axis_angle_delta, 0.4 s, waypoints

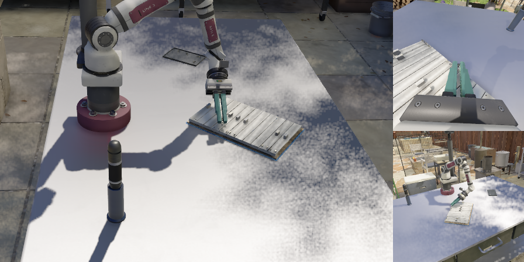R 366 -98 55, 0 -88 -47, -100 0 1, 6. Camera 69 -1439 925, 13 82 -56, 99 -12 7

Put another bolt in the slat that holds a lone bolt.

position: 0.1 0.0 -1.0; rotation: 0.42 -0.87 -0.27 0.5; gripper: 0.0
